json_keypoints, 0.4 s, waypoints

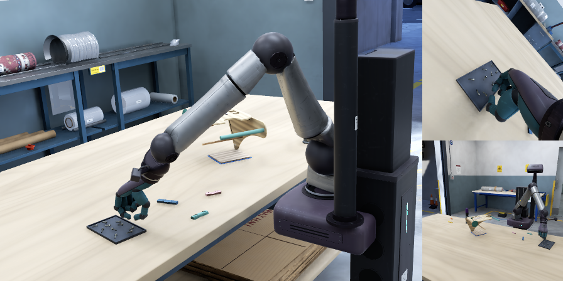R 437 388 25, -1 0 -100, 98 21 -1, 2, tips 18 34 106, 18 60 108, 6 44 74, -10 40 65, -21 39 59. Base. Camera -560 1277 622, 60 -75 -28, -79 -61 -6
{"arm": {"points": [437.3, 388.2, 145.3, 425.6, 385.5, 25.4, 447.4, 390.2, 25.2], "thumb": [17.6, 34.3, 106.2], "index": [18.1, 59.7, 107.6], "middle": [6.4, 43.5, 74.2], "ring": [-9.9, 39.7, 65.5], "little": [-21.4, 38.7, 59.3]}, "base": [0.0, 0.0, 0.000]}

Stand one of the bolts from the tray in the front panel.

{"arm": {"points": [438.0, 393.5, 135.3, 426.3, 391.0, 15.4, 448.2, 395.9, 15.2], "thumb": [17.6, 34.3, 105.7], "index": [18.1, 60.1, 107.3], "middle": [6.3, 43.6, 73.9], "ring": [-10.0, 39.8, 65.9], "little": [-21.1, 38.7, 59.3]}, "base": [0.2, -0.3, 0.000]}
